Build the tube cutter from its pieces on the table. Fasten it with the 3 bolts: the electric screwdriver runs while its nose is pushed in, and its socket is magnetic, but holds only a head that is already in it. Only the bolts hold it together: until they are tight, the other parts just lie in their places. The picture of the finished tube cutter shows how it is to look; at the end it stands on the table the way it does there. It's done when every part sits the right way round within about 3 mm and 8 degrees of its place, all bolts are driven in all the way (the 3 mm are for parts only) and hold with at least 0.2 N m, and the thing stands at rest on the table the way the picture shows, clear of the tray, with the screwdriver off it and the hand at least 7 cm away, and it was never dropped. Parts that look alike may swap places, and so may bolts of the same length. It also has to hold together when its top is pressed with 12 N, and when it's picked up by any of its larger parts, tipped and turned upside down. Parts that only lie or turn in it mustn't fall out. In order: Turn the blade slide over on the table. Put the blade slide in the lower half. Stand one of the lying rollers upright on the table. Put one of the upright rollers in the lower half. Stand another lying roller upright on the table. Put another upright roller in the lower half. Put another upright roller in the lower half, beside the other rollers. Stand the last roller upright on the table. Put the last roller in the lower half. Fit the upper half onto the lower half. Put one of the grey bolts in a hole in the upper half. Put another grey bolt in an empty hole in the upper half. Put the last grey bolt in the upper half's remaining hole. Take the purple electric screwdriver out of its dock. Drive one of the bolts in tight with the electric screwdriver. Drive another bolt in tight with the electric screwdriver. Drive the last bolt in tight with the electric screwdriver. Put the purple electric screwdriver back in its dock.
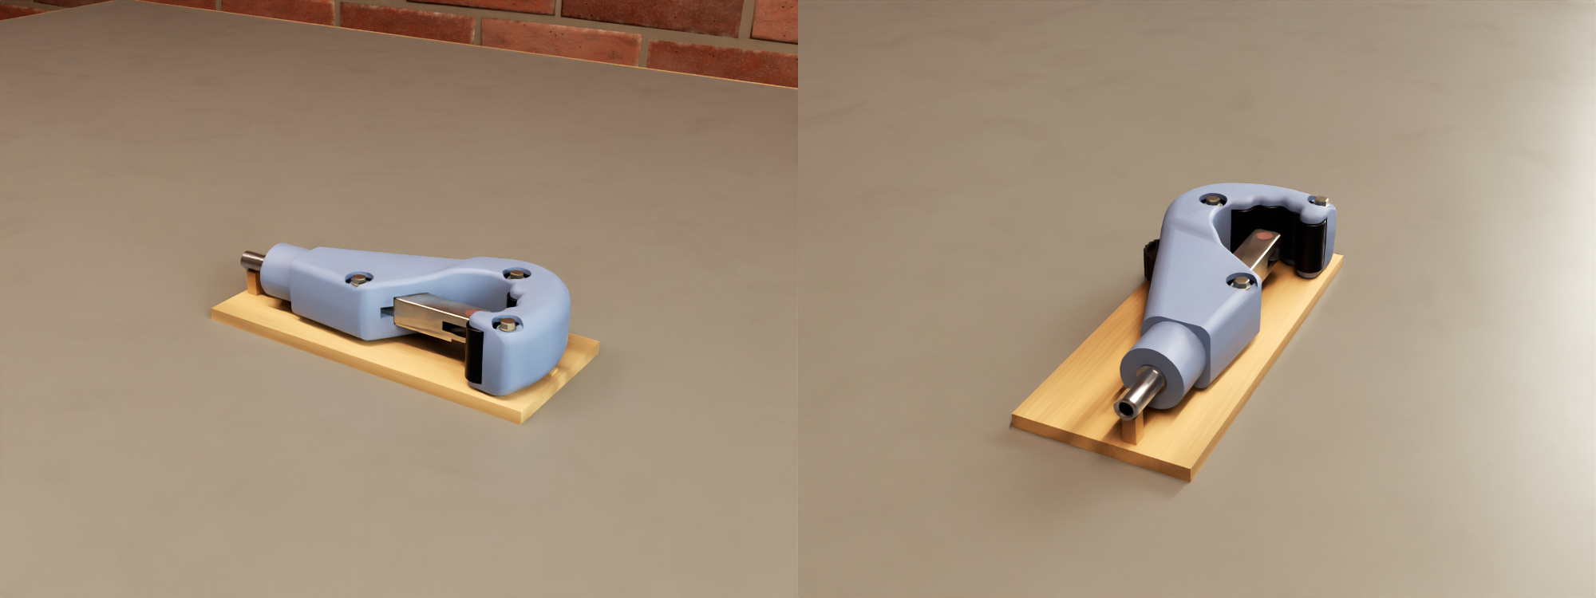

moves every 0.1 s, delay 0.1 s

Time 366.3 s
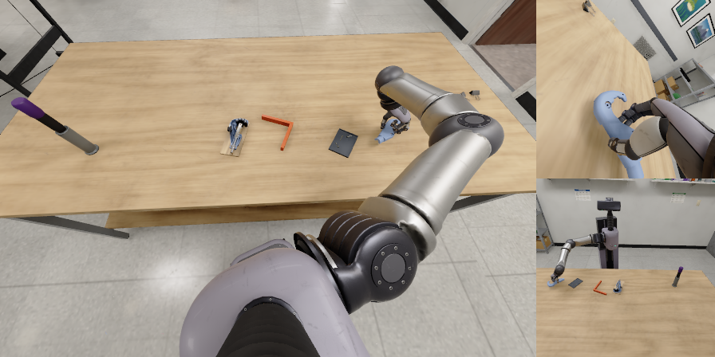C565 R607631364502600500593498462009t514532601i520552604m505556603r492536547e586566300 E476564

R469499499500495500500t501507498i499495499m500496500
R502499500500500500500m500496500
Rt500504499i499496499m500496500
Rt500504499i499495499m500497500
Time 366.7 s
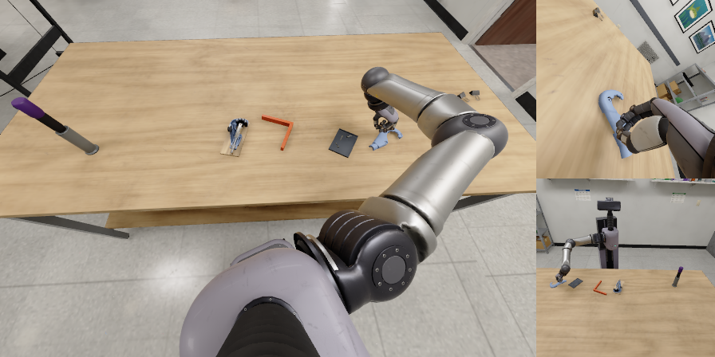C565 R602630364502600500594498465000t514540599i519548603m505550602r492536547e587566299 E476564

Rt500505499i499495499m500497500
R499499499i500494499m500497500
Rt501506498i500493498m500497499
R499499499t501506498i499493498m500497499
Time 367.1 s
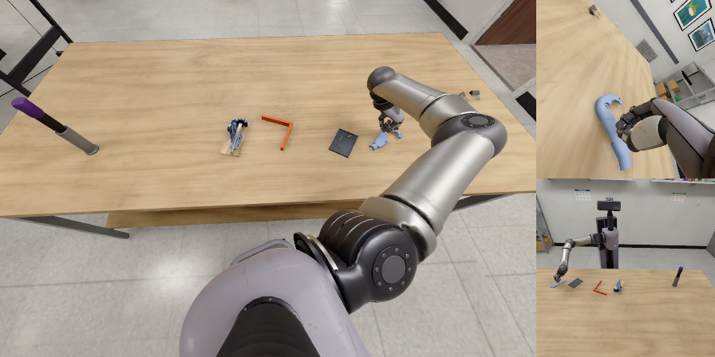C565 R604631364502600500593498464000t513541600i520546604m505547602r492536547e587566299 E476564

Rt501507497i499493498m500497499
Rm500497499
Rt501507497i499493497m500497499
Rt501508497i498493497m500497499
Rm500497499
hold
Ri498492497m500496498
hold
Rt502508496i499492497
Rm500496499
hold
Ri498492497
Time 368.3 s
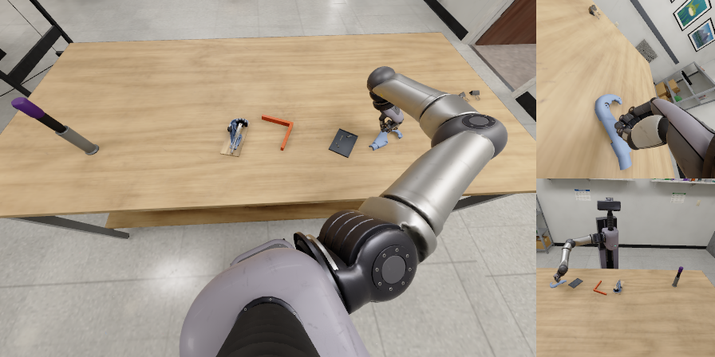C565 R604631364502600500593498464000t513542601i520545605m505545603r492536547e587566299 E476564

Rt501509496
hold
Ri498492497m499496498
Ri498491497
hold
Rm500496498
Rt502510496
Rm500496498
hold
Rt502510495i498491496m500495498
hold
Rt502510495
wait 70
Rt502513494i496490496m500494497
R501497497500501500500t503520489i496487494m499490495
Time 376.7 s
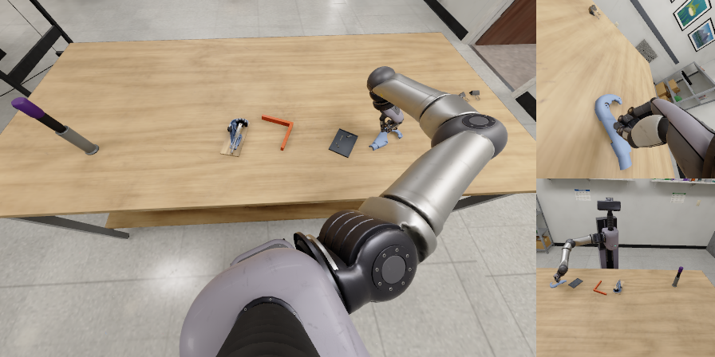C565 R604631364502600500593498464000t513542601i520544605m505544603r492536547e587566299 E476564

R503495494500502500500t503520488i496486493
R507492488500503500500t502510494i498493496m500497497r500499502
R509491484500504500500t501487502i500509500m501511501r500498505
R509495484t501474504i501520501m502523502
